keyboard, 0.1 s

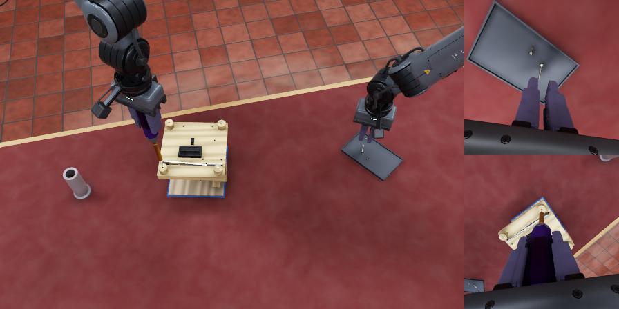R -208 755 576, 0 100 0, -89 1 46, 29. L 337 1016 714, 0 100 0, -94 0 35, 12. Base. Camera 1078, -3 84 55, 100 4 0

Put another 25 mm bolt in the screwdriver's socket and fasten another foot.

R> f2 x10
